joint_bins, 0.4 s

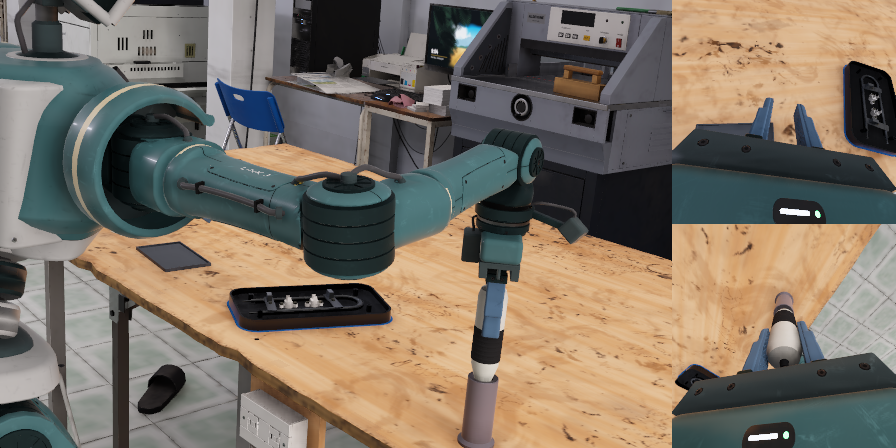R joints 91 89 -85 101 -89 95 -117, 375 -492 171, 1 1 -100, -77 -63 -1, 37. L joints 78 82 -105 133 16 -34 -111, 451 257 111, 77 -28 -58, -35 -94 0, 30. Torso joints 334. Base. Camera -485 -1133 592, 65 71 -28, 75 -66 6

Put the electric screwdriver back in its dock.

127 128 128 130 126 128 128 143 128 128 128 128 128 128 128 70 128 128 128 128
